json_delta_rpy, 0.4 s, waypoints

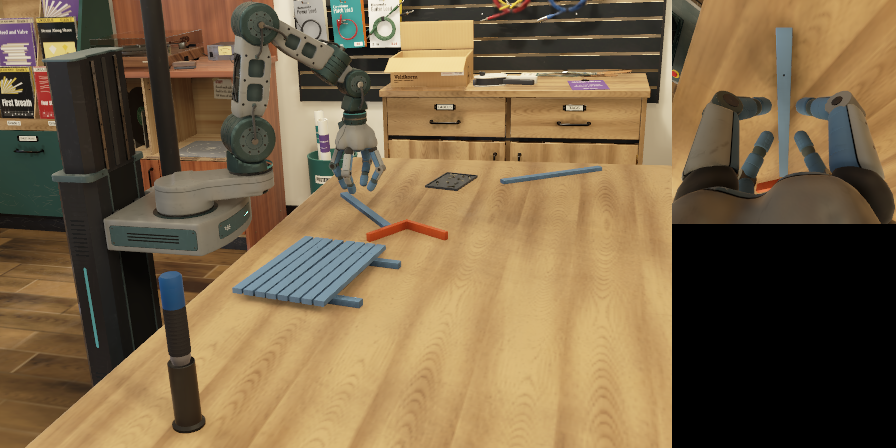R 426 251 824, 0 -1 -100, 99 -14 0, 51, tips 0 -35 158, 35 0 157, 0 35 158, -35 0 157. Base. Camera 994 -1666 1400, -30 90 -32, 95 30 -5

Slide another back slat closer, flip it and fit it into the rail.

{"arm": {"position": {"x": -1.1, "y": 4.3, "z": -8.6}, "rotation": {"roll": 0.5, "pitch": 0.0, "yaw": 0.5}, "grip": 0.35, "thumb": {"thumb_x": 0.0, "thumb_y": -2.4, "thumb_z": -0.1}, "index": {"index_x": 3.0, "index_y": 0.0, "index_z": -0.2}, "middle": {"middle_x": 0.0, "middle_y": 3.1, "middle_z": -0.1}, "ring": {"ring_x": -3.2, "ring_y": 0.0, "ring_z": -0.2}}}
